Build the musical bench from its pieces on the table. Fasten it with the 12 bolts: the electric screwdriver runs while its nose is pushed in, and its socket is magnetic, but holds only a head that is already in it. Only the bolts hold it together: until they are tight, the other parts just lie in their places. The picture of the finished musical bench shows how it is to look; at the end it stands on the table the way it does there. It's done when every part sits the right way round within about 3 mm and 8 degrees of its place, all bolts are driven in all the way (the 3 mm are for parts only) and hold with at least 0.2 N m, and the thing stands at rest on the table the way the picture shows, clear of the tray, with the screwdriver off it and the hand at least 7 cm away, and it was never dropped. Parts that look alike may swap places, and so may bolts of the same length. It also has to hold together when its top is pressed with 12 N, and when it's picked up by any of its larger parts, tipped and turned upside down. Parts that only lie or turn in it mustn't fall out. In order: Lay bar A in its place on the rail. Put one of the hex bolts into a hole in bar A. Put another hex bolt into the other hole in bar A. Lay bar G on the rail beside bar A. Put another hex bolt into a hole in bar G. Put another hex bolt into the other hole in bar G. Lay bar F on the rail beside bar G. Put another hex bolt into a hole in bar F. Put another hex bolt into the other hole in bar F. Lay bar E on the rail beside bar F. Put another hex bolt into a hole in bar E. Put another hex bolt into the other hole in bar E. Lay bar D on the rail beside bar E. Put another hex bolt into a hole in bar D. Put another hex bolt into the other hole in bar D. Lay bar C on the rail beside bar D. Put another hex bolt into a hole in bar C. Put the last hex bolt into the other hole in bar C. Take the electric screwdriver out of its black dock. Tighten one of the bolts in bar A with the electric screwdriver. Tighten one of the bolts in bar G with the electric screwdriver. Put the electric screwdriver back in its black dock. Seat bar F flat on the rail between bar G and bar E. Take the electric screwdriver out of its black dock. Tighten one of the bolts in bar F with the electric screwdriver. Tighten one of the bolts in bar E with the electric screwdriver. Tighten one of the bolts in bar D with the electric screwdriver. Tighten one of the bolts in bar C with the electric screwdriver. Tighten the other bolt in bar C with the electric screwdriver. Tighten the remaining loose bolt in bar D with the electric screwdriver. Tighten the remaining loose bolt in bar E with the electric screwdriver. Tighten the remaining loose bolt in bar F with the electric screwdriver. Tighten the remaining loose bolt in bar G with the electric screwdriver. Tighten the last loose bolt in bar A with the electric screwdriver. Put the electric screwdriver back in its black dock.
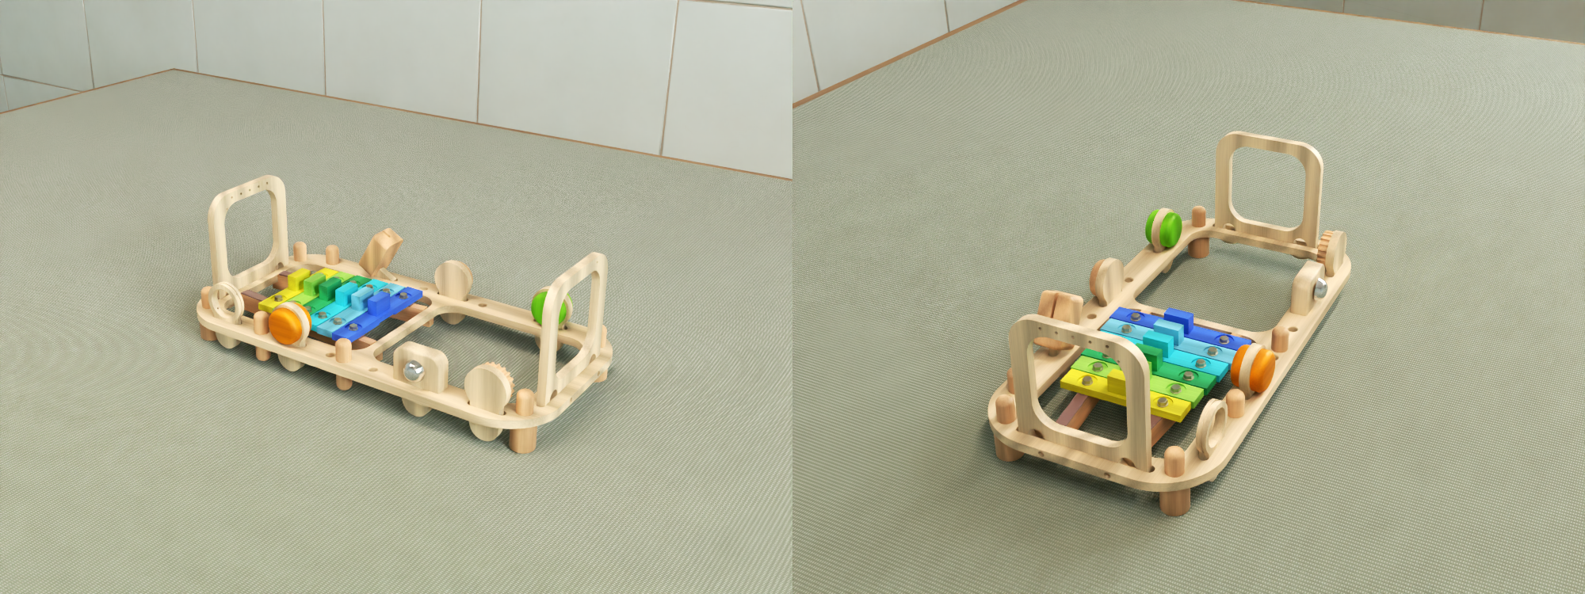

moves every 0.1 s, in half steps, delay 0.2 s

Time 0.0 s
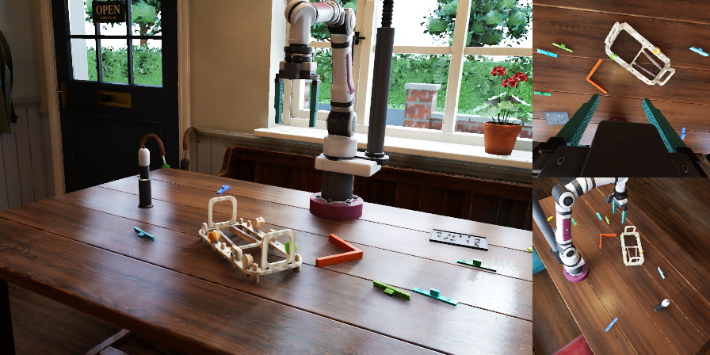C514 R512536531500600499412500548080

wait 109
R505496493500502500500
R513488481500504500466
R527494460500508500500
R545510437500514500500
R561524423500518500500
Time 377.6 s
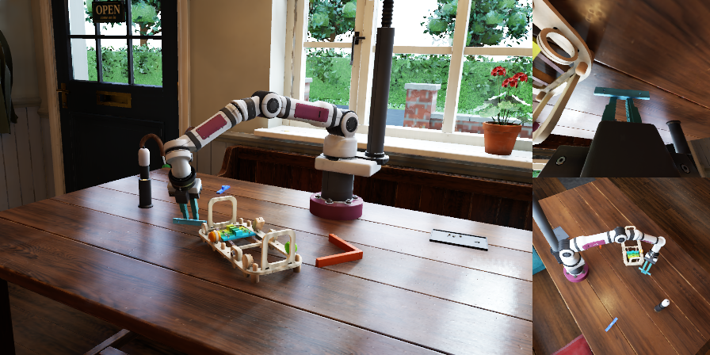C514 R444610562504586552400499510017

hold
hold
hold
hold
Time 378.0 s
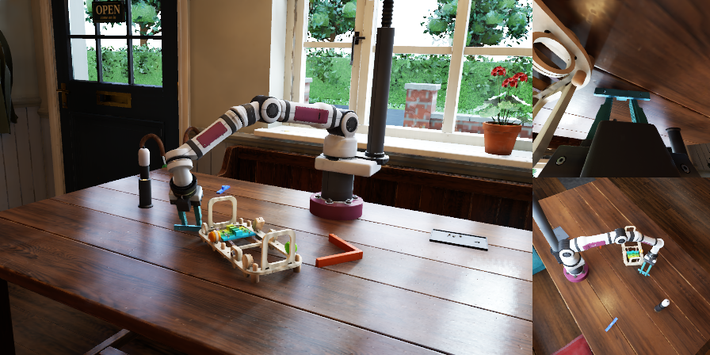C514 R444614562504585552400500507031

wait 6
R500488500
R502468500500500500515
R504460499493498495500
R508464499483494487500
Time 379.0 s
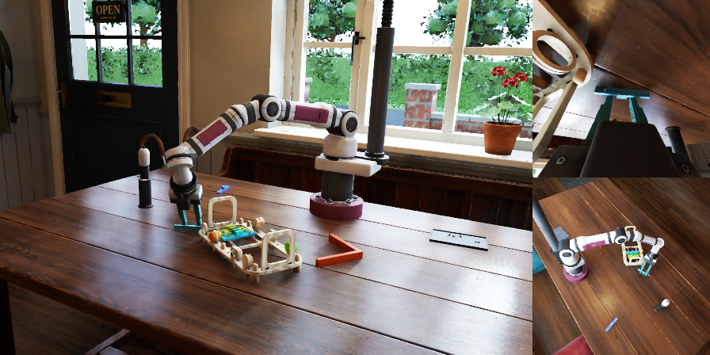C514 R444612562504585552400500507031

R514478497474494482500
R515492495470494483500
R515500491469494486500
R514504487469494487500
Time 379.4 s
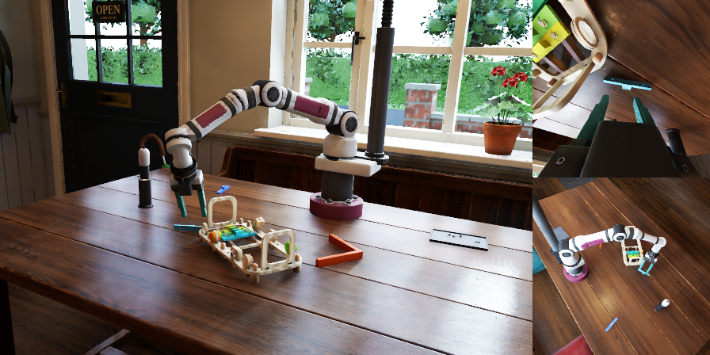C514 R446606561510591540400510503046

R514504485468496490500
R512502486464498493500
R508502486462500495500
R503502485465502498500
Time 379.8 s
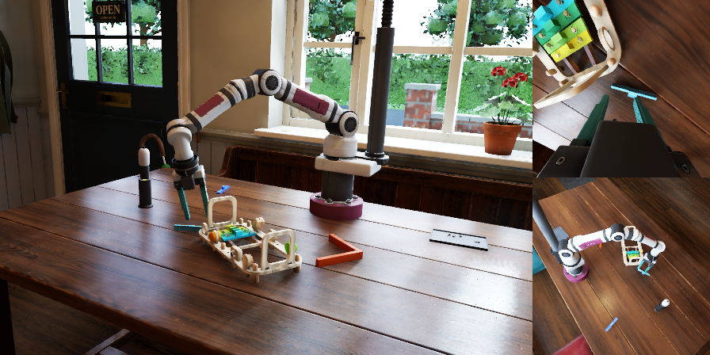C514 R450607558517597515402518495046

R499500486466504502500
R496500489465508507500
R490496492467510508500
R485494497470512512500
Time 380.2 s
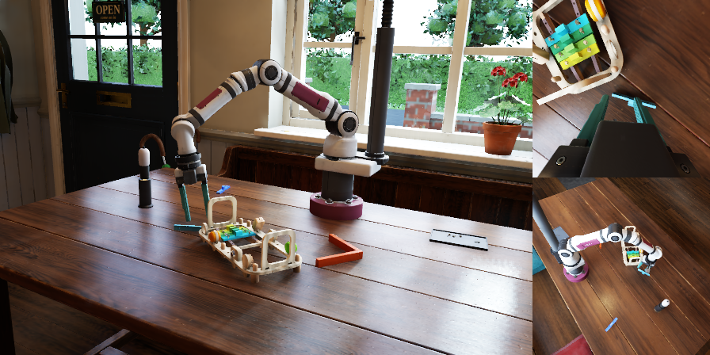C514 R450607555515598489401515494046

R480492504472516515500
R478492512477518517500
R480500514484514513500
R486512511492510510500
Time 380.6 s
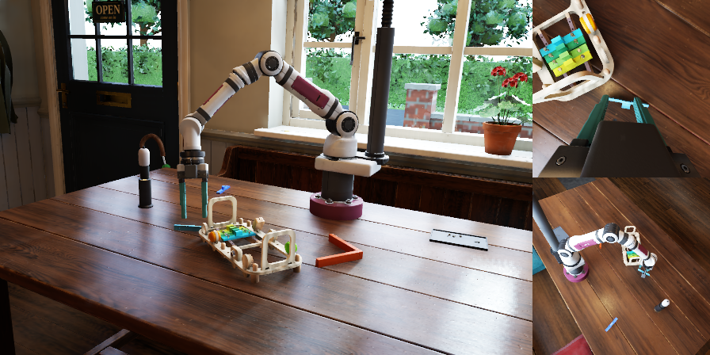C514 R446605556503595469400504503046

R493516505497506505500
hold
R500502500
hold
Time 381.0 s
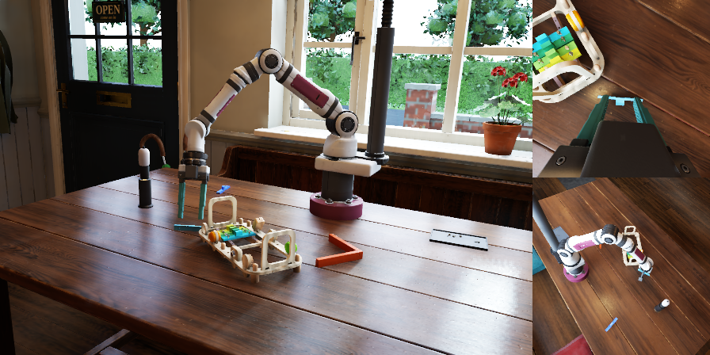C514 R444607558497594465400500508046

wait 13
R502500500498500498484
R509498502491498496500
R513494504484496493500
R517492505478496492500
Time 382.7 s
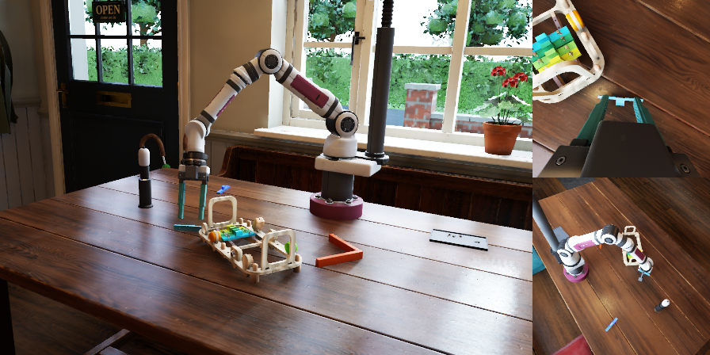C514 R444607558498594465400500508046

R519494503472496493500
R513496502467498496500
R503496504465500500500
R494498503466502504500
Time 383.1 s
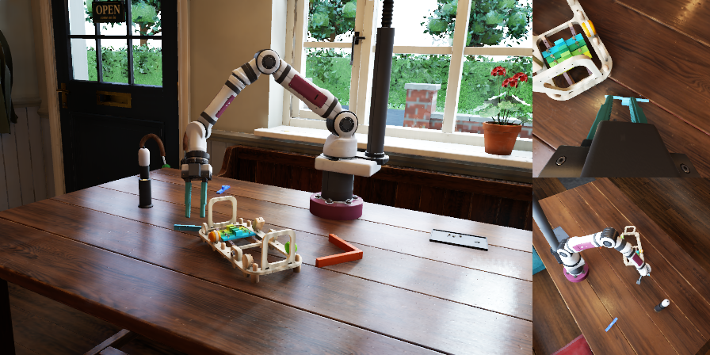C514 R447606558503586449400506504030

R486502503467506508500
R483512505474506511500
R483520507480506512500
R491526506489504506500
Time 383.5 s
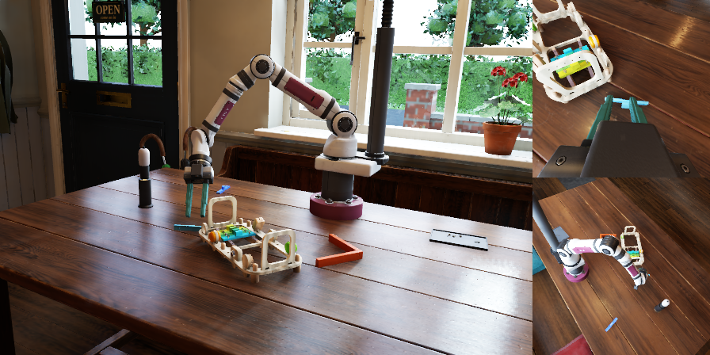C514 R446606559499571430400504505030

R496530503496502503500
R500526500
R500520500500500500482
hold
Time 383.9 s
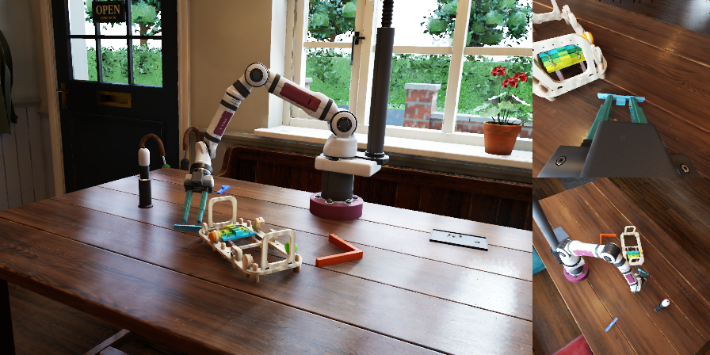C514 R444612560495566425400500507030

R500504500
hold
hold
hold
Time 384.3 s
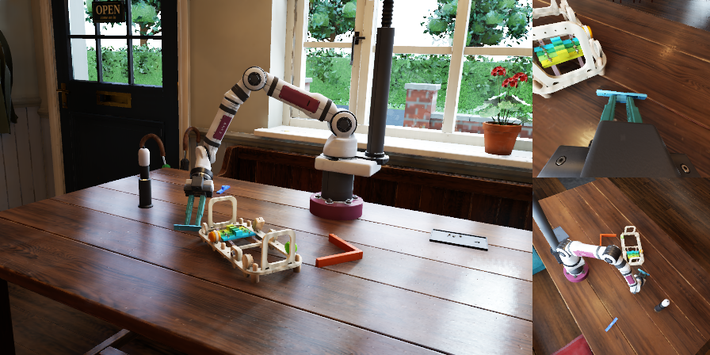C514 R444614560495566425400500507017

hold
R500500500500500500490
hold
hold
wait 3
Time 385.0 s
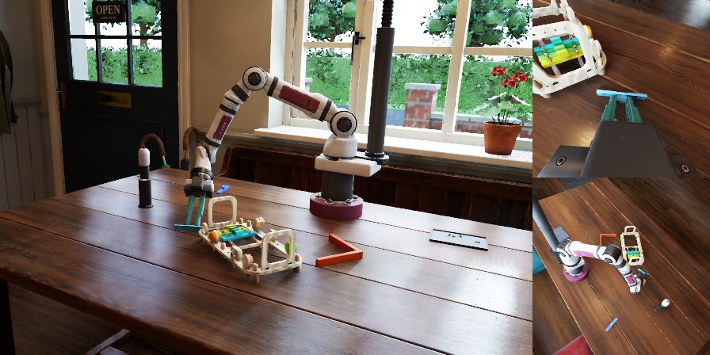C514 R444614560495566425400500507016

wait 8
R500494500
R500476500
R502452500
R507428495502498498500
R510410488501494496500
R515400483501490496500
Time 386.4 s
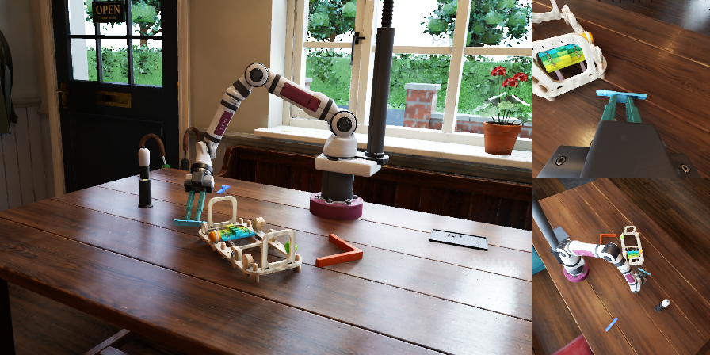C514 R444609560494566425400500507016

R520400478501488494500
R538420466502482489500
R553444456505474485500
R563468454509468482500
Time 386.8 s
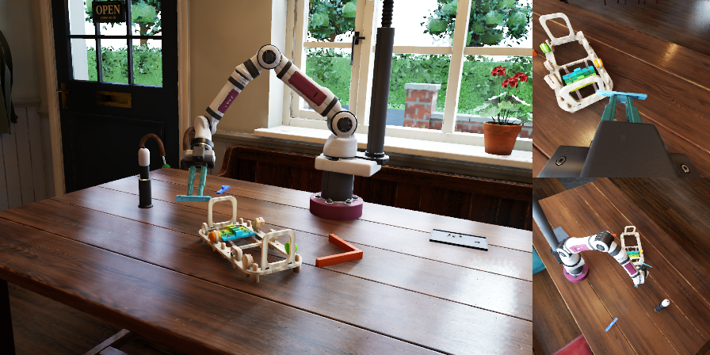C514 R448587556501568427400503501016

R565484457513468483500
R564494463515468483500
R563500468517470485500
R560506474520470486500
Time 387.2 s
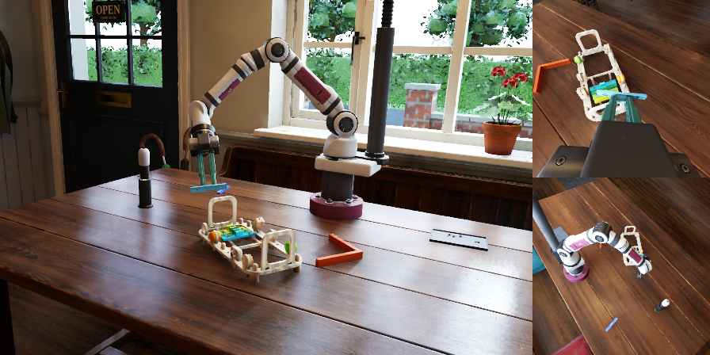C514 R461580547524572435403514480016

R556510483522472488500
R553514490524474489500
R548516493527474493500
R542516496528474495500
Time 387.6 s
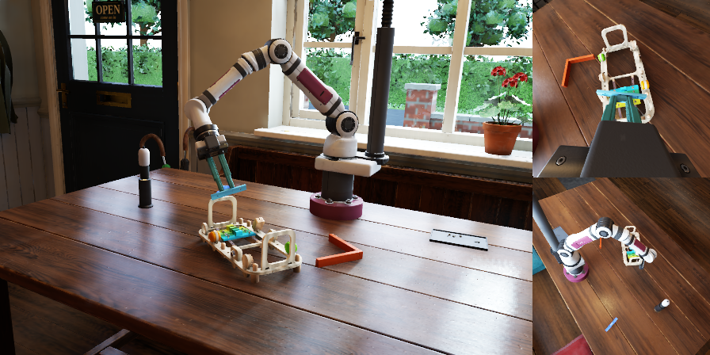C514 R474582542543578454411528464016

R538514499528476497500
R535514502529478501500
R529512503531480502500
R523510502532480506500
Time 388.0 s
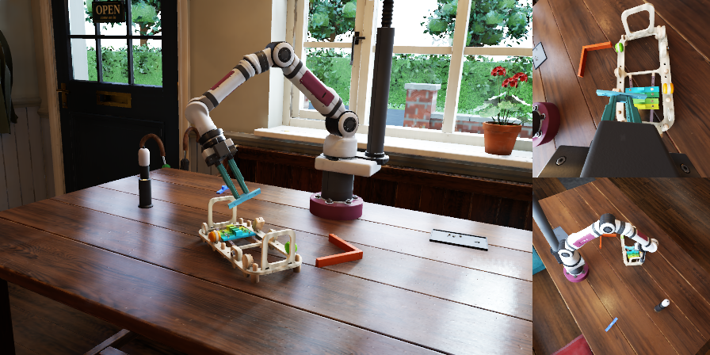C514 R482585541551583475418537456016

R519508503530482509500
R513508504530482511500
R509506502531484513500
R504506501530484517500
